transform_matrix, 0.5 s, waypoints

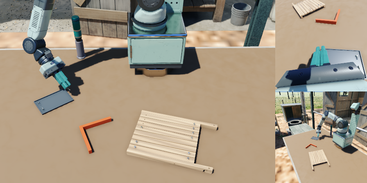R 225 -396 68, 52 61 -59, 76 -65 0, 4. Camera 1209 -91 915, -74 0 -67, 1 100 0
matrix: 0.380 0.762 0.524 0.225 0.452 -0.647 0.614 -0.396 0.807 0.003 -0.590 0.068; gripper: 0.004

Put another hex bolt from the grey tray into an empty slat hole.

matrix: 0.242 0.957 0.162 0.284 0.810 -0.291 0.509 -0.296 0.534 0.008 -0.845 0.100; gripper: 0.000
